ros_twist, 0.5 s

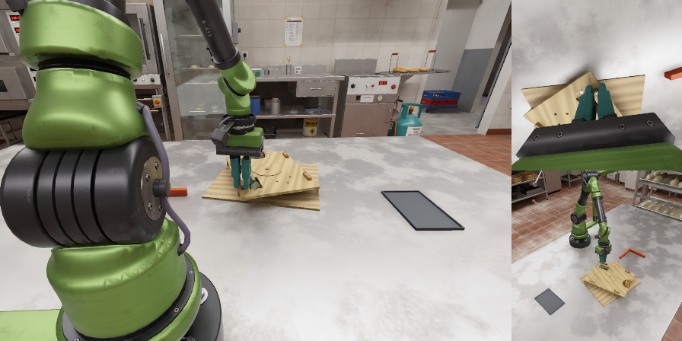R 312 -103 58, 0 0 -100, 19 98 0, 11. Camera -174 -122 314, 90 -2 -43, -3 -100 -1

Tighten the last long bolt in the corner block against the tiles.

twist: {linear: {x: 0.001, y: -0.007, z: -0.001}, angular: {x: -0.01, y: 0.02, z: 1.43}}
gripper: {position: 0.011}
